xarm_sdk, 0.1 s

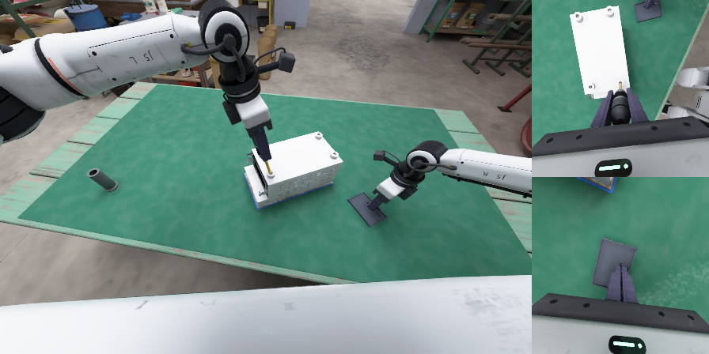R 408 -399 15, 0 0 -100, 50 -87 0, 2. L 468 -15 251, 6 -21 -98, -95 -30 1, 30. Base. Camera 143 -4 585, 58 -3 -81, -5 -100 0
right.set_servo_cartesian([407.5, -398.7, 15.0, -180.0, 0.0, 29.9])
right.set_gripper_position(10)
left.set_servo_cartesian([467.6, -15.2, 251.0, 179.6, -12.5, -72.6])
left.set_gripper_position(197)
base.move(0.0, 0.0, 0.0)

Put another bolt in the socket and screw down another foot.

right.set_servo_cartesian([407.2, -398.9, 14.0, -180.0, 0.1, 29.9])
right.set_gripper_position(0)
left.set_servo_cartesian([468.5, -19.6, 253.0, 179.9, -10.5, -72.7])
left.set_gripper_position(0)
base.move(0.1, -0.2, 0.0)
